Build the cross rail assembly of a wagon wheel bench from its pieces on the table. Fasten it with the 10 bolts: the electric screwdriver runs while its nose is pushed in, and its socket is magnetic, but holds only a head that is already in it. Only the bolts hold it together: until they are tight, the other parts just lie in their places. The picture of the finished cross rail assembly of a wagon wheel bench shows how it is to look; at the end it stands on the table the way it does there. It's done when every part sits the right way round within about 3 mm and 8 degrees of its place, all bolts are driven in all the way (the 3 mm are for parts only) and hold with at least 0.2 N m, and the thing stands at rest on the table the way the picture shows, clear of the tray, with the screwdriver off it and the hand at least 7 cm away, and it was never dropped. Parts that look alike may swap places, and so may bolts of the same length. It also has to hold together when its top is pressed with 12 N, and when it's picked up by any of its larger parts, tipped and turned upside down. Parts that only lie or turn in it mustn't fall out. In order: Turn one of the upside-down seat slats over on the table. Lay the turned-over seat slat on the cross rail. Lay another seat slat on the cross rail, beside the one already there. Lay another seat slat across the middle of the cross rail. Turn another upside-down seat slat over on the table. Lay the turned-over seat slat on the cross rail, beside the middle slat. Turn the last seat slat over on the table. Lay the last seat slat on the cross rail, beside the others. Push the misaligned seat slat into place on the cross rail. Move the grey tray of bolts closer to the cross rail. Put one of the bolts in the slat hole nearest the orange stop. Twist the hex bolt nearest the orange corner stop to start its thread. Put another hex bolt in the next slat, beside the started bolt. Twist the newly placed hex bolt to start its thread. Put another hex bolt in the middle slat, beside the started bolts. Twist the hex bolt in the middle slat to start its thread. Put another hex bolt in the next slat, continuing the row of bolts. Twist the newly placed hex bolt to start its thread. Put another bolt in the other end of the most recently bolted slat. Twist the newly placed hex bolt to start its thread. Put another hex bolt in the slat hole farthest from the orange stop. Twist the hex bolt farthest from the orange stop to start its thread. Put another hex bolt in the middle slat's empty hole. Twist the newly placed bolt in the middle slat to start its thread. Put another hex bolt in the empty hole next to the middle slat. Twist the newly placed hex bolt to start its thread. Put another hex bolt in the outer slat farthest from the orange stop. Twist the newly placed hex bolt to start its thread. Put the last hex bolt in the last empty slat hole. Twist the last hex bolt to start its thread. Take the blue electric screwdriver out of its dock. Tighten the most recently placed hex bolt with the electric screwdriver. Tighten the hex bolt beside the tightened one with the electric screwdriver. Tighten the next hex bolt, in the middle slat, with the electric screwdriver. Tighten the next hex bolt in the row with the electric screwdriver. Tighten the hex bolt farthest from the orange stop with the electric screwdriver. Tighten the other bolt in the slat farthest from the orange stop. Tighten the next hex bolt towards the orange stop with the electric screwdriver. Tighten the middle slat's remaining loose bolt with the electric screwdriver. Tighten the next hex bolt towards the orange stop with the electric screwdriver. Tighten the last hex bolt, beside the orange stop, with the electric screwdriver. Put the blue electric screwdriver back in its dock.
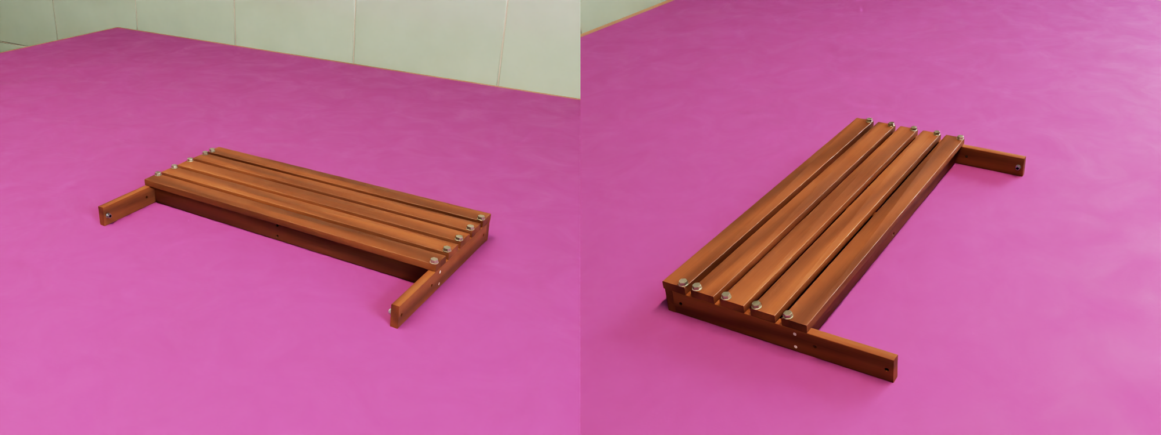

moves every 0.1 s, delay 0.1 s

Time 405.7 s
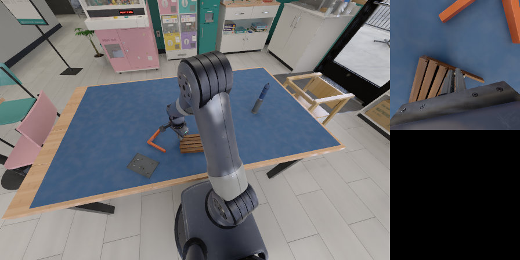C553 R479665358500600500443500582006e507540312

R502502499499554500500
R502502500499555500500
R501502500499555500500
R501502499499555500500
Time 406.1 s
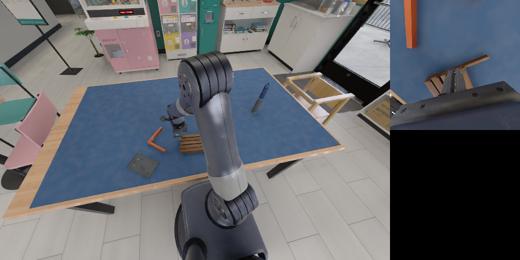C553 R479665358500600500521500598006e507540313

R501502499500555500500
R501502499500555500500
R501502499499555500500
R501502499499554501500
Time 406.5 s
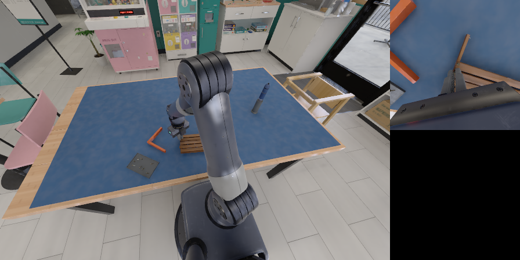C553 R479665357500600500586500550006e507540312

R501502499500554501500
R500502499500554500500
R500502499499555500500
R500502500499555501500
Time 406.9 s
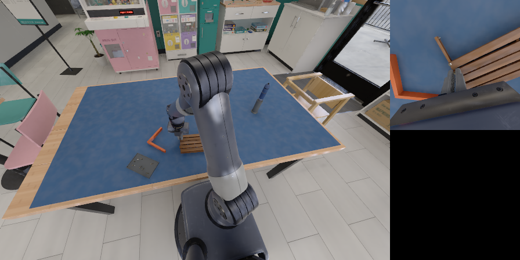C553 R479665357501600500596499471006e507540312

R500502500500554501500
R500502500500554500500
R500502500500555500500
R500502500500554501500
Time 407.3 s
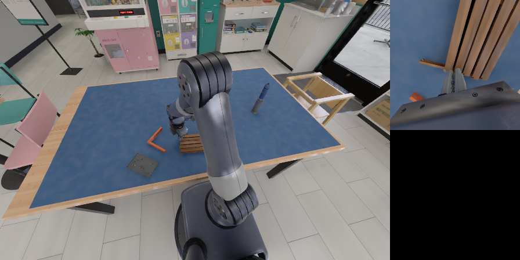C553 R479665357501600499545499411006e507540313

R500502500500555501500
R500502500500555500500
R500501500500554500500
R501501500500548501500
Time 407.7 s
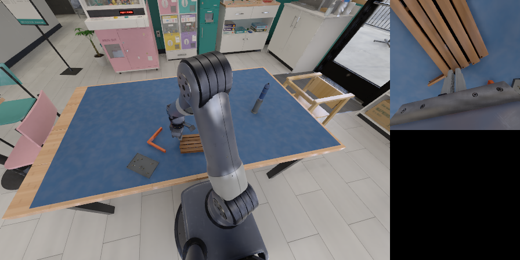C553 R479665357501600499465500406006e507540313

R501501500500540501500
R501501500500527500500
R501500500500513500500
hold
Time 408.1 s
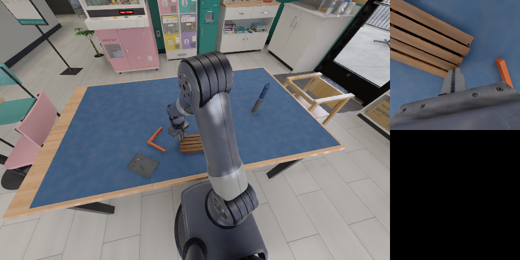C553 R479665357500600499430499429006e507540313

hold
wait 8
R501500500501500500505
hold
hold
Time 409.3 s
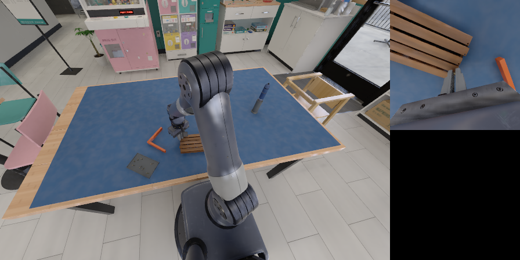C553 R479665357500600500430500429011e507540312

hold
R500499500500497500500
R500499500500487500500
R501499499500474500500
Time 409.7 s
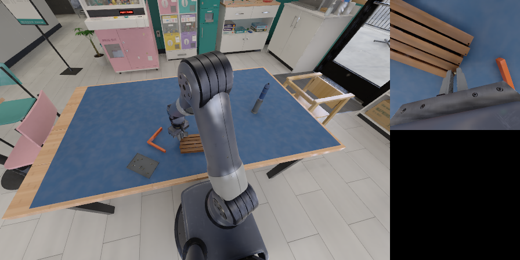C553 R479665357500600500436500423011e507540312

R501499499500460500500
R501499500500451500500
R501500500501446500500
R501500499501445500500
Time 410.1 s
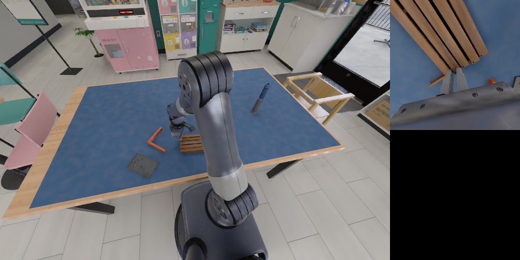C553 R479665357500600500500500400011e507540312

R500499499500445499500
R500499499500446499500
R501500500500446500500
R501500500500446501500
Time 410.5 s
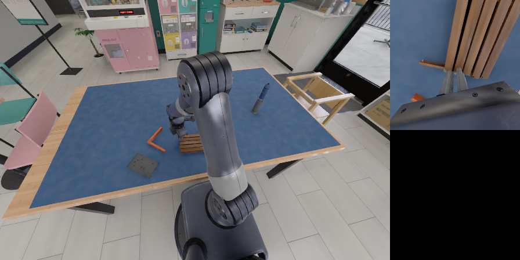C553 R479665357501600500574499433011e507540312

R501500500500445500500
R501499499501446500500
R500499499501446500500
R501500500500447500500
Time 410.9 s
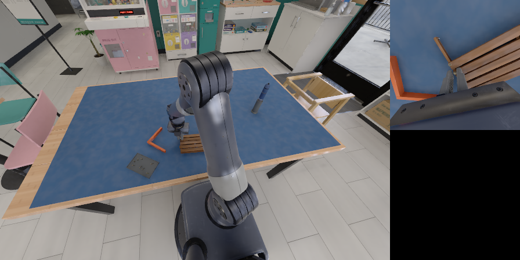C553 R479665357500600500600500509011e507540312

R501500500500446500500
R501499500500446500500
R500499499501445500500
R500499500501446500500
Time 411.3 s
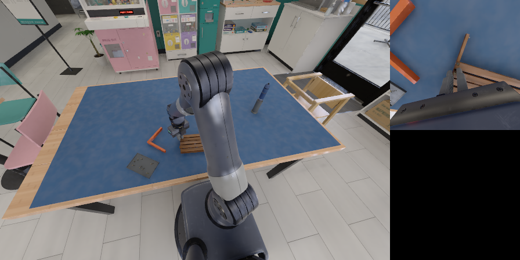C553 R479665357500600500561500579011e507540312

R501499500500445499500
R501499500500447499500
R501500499500456500500
R501500499501467500500
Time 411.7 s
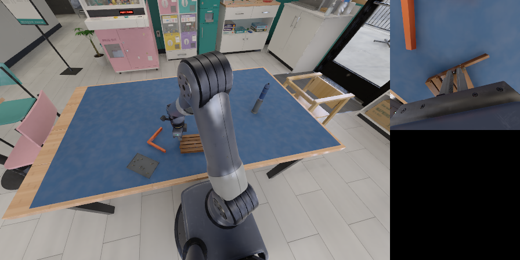C553 R479665357501600499489501599011e507540312

R501500499501483500500
R500499499500495500500
hold
R501499500500500500496
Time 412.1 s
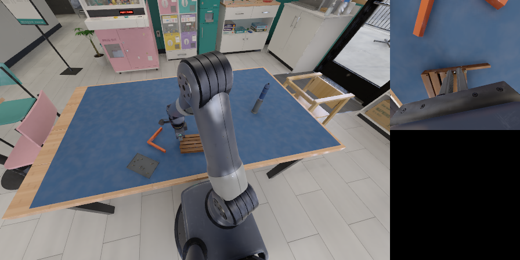C553 R479665357501600500474500596011e507540312

hold
R501500500500500501497
hold
hold
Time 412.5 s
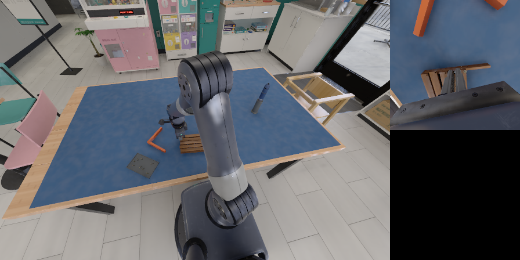C553 R479665357500600500473500596006e507540312

R501501499
R500502499500503500500
R501502500500513500500
R501502500500526500500
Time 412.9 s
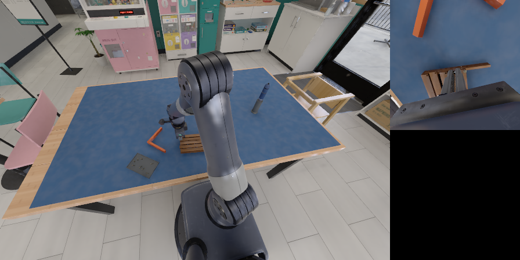C553 R479665357500600500482500598006e507540312

R501502499500540500500
R501502499499549500500
R501502499499553500500
R501502499499555500500
